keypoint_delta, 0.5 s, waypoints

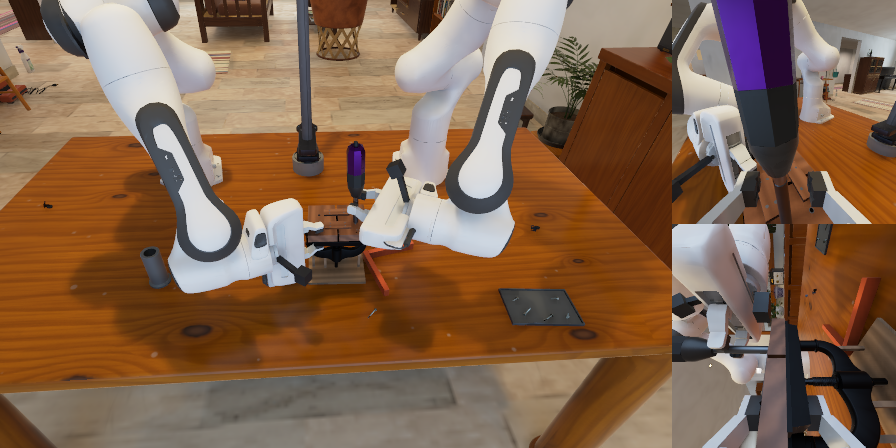R -33 537 621, 91 0 41, 0 100 0, 34. L 52 462 643, -92 -1 38, 38 0 92, 40. Camera 669, 1 63 78, 100 -1 0

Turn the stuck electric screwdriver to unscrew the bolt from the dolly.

R501500501500534500501466500 L452504443611496580576495639
